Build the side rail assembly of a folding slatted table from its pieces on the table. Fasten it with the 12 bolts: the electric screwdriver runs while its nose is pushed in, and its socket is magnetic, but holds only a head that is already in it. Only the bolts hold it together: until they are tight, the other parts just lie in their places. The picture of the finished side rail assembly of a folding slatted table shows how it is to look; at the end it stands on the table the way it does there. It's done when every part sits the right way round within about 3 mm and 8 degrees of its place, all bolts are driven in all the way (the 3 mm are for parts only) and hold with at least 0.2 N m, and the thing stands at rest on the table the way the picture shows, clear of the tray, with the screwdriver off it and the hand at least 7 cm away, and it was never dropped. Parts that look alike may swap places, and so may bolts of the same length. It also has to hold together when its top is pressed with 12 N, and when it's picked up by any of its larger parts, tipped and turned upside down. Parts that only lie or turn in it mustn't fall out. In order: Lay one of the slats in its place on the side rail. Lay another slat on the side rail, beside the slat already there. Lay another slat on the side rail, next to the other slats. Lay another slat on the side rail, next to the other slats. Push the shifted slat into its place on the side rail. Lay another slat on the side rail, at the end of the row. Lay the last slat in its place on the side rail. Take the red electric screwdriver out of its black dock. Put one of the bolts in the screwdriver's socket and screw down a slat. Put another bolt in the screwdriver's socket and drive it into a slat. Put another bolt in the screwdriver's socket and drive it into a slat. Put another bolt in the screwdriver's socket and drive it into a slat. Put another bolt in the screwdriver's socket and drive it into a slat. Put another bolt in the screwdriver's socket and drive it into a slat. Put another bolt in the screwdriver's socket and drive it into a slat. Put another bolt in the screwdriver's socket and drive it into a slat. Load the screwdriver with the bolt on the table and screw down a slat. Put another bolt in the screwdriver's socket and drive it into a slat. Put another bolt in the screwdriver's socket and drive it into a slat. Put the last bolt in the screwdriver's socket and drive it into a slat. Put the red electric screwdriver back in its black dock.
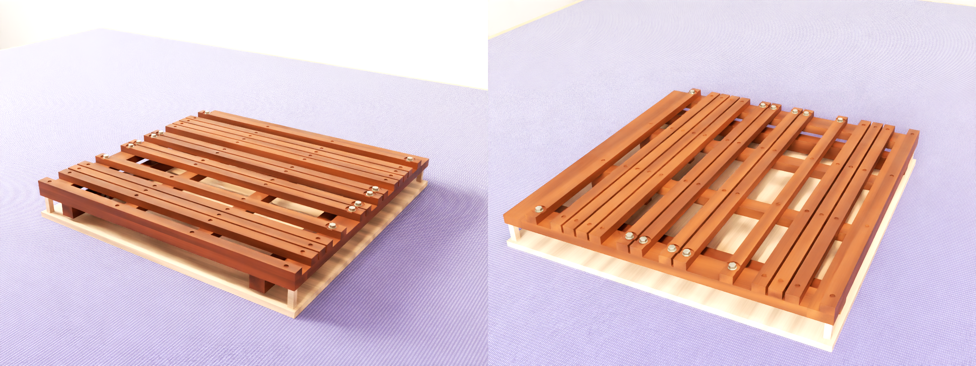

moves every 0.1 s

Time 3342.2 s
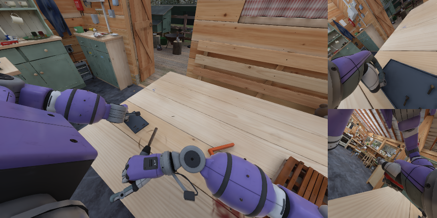C543 R471603274441581495419441493000t567594579i521535572m505535571r489533566e581576241 L446623359495599515531516406000t518460606i519447607m506455563r490457556e399538303 E536544

hold
hold
hold
L501497500
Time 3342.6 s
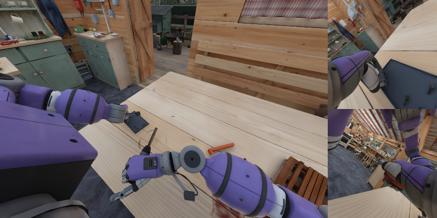C543 R471603274441581495419441493000t567594579i521535572m505535571r489533566e581576241 L446623359495599515531516406000t518459606i519447607m506455563r490457556e399538303 E536544

L501489500
L503480499500502500500
L505470498499506501500
L510470496498512503500
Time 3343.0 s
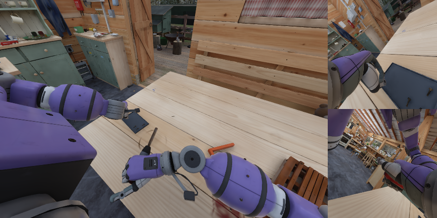C543 R471603274441581495419441493000t567594579i521535572m505535571r489533566e581576241 L447615359495599515528516405000t518459606i519447607m506455563r490457556e397533301 E536544

L516476493497519505500
L521484491497524505500
L521489491497524505500
L520491492496522505500
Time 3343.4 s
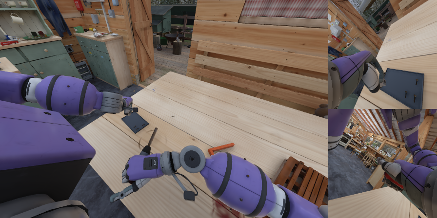C543 R471603274441581495420441493000t567594579i521535572m505535571r489533566e580576241 L454608356492599513501513401000t518459606i519447607m506455563r490457556e395528299 E536544

L519492493496521504500
L518492494496520503500
L517492494497519503500
L516493495497517503500
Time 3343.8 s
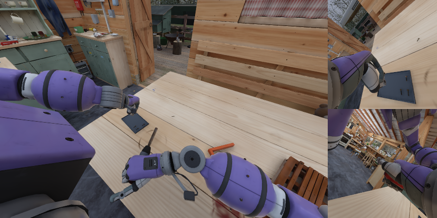C543 R471603274441581495419441493000t567594579i521535572m505535571r489533566e581576241 L462604353489599510467506406000t518459606i519447607m506455563r490457556e395527299 E536544

L515493495497517503500
L515493494496516503500
L514493494497515502500
L514493494497515502500
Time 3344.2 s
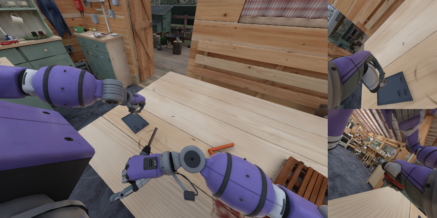C543 R471603274441581495419441493000t567594579i521535572m505535571r489533566e581576241 L469601350487599509446500416000t518459606i519447607m506455563r490457556e395527299 E536544

L513494495497515502500
L513494495496515502500
L513494494496515502500
L513494495496515502500
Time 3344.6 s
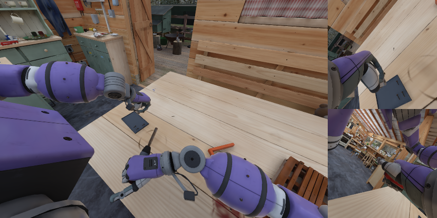C543 R471603274441581495419441493000t567594579i521535572m505535571r489533566e581576241 L473599348485599507431495428000t517459606i519447607m506455563r490457556e396529301 E536544

L513495496497514502500
L513494496497514502500
L514494495496515502500
L514493495496515502500
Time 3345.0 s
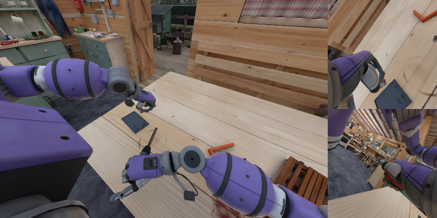C543 R471603274441581495419441493000t567594579i521535572m505535571r489533566e581576241 L480596346483598505416488447000t517459606i519447607m506455563r490457556e399533304 E536544

L513494494496515502500
L514493494496516502500e511509510
L514493494496516502500
L515492494495517502500
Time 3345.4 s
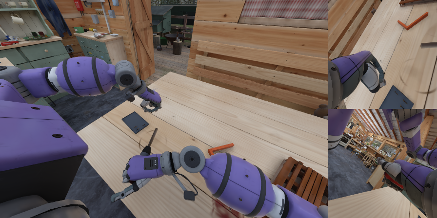C543 R469606279441581495419441494000t567594579i521535572m505535571r489533566e578579245 L484597348481598504406483469000t517459606i519447607m506455563r490457556e401540313 E536544

L516492493495518502500i501505497
L517491493495518502500e519512515
L518491493494519502500
L519490493494520503500
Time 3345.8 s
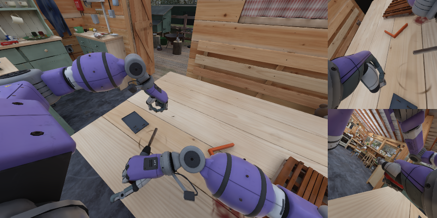C543 R471603274441581495419441493000t567594579i521535572m505535571r489533566e581576241 L492591341479598501402479493000t517459606i519447607m506455563r490457556e411543314 E536544

L520490493494520502500
L518492492494519502500
L515494493495516501500
L510496496496511501500
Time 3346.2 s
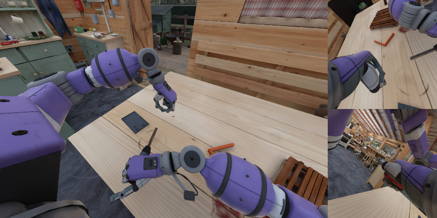C543 R471603274441581495419441493000t567594579i521535572m505535571r489533566e580576241 L500586337476597499406477525000t517459606i519447607m506455563r490457556e422547320 E536544

hold
hold
hold
hold
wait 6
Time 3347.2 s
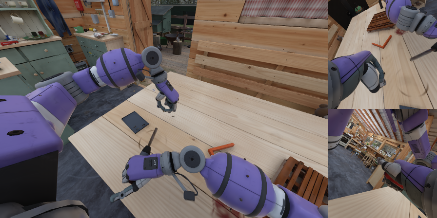C543 R471603274441581495419441493000t567594579i521535572m505535571r489533566e580576241 L501586337475597498407477529000t517459606i519447607m506455563r490457556e424548321 E536544

L500500500500501500500
hold
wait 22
Lt500494496
hold
